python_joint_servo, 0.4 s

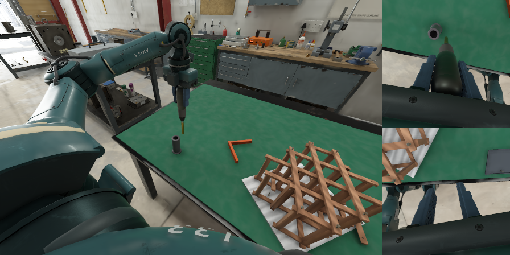R joints 126 63 -119 115 -75 87 37, 399 -290 272, 0 1 -100, 17 -98 -1, 34. L joints 95 66 -77 99 -85 107 34, 444 360 305, 1 0 -100, 0 -100 0, 34. Torso joints 392. Base. Head 37 40. Camera 97 51 569, 61 46 -65, 60 -80 0
right.servo_j([2.194, 1.108, -2.070, 2.009, -1.302, 1.517, 0.650])
right.gripper.move(0.034)
left.servo_j([1.661, 1.148, -1.349, 1.725, -1.489, 1.864, 0.597])
left.gripper.move(0.034)
torso.move(0.392)
base.move(0.000, 0.000, 0.000)
head.move(0.648, 0.702)

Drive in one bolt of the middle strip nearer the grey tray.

right.servo_j([2.194, 1.109, -2.070, 2.009, -1.303, 1.516, 0.649])
left.servo_j([1.700, 1.116, -1.382, 1.754, -1.460, 1.859, 0.683])
left.gripper.move(0.000)
